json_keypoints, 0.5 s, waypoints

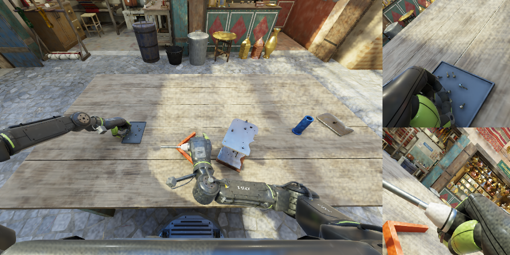R 417 -15 92, 63 0 -77, 77 10 63, 0, tips 15 42 122, 21 48 125, 4 45 122, -12 47 122, -27 89 109. L 529 341 15, -3 -16 -99, -87 49 -5, 0, tips 18 -39 106, 19 -52 108, 7 -45 63, -10 -43 56, -22 -42 51. Base. Head 0 50. Camera 99 2 587, 64 0 -77, 0 -100 0
{"right": {"points": [340.8, -14.4, 184.8, 409.2, -15.7, 85.8, 424.6, -13.7, 98.4], "thumb": [14.7, 41.9, 122.5], "index": [21.0, 48.0, 124.7], "middle": [4.0, 45.0, 121.6], "ring": [-12.0, 47.2, 121.9], "little": [-27.4, 89.1, 109.2]}, "left": {"points": [533.5, 360.3, 133.3, 520.7, 345.5, 14.5, 538.1, 335.6, 15.5], "thumb": [18.0, -39.4, 106.4], "index": [19.1, -52.2, 107.6], "middle": [6.6, -45.2, 62.9], "ring": [-10.1, -42.9, 55.7], "little": [-22.2, -42.1, 50.8]}, "base": [0.0, 0.0, 0.000], "head": [0.001, 0.872]}

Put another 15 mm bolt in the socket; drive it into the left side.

{"right": {"points": [340.7, -14.4, 185.8, 408.9, -15.6, 86.5, 424.3, -13.6, 99.0], "thumb": [22.5, 64.9, 112.5], "index": [18.0, 22.3, 109.6], "middle": [4.3, 43.4, 120.6], "ring": [-12.0, 47.4, 121.9], "little": [-27.2, 89.2, 109.5]}, "left": {"points": [531.8, 337.1, 159.1, 498.9, 310.7, 46.3, 517.5, 302.2, 44.7], "thumb": [17.9, -43.0, 104.0], "index": [20.1, -47.3, 104.5], "middle": [6.6, -45.0, 63.1], "ring": [-10.2, -42.8, 55.5], "little": [-21.9, -42.1, 50.8]}, "base": [0.0, 0.1, 0.000]}
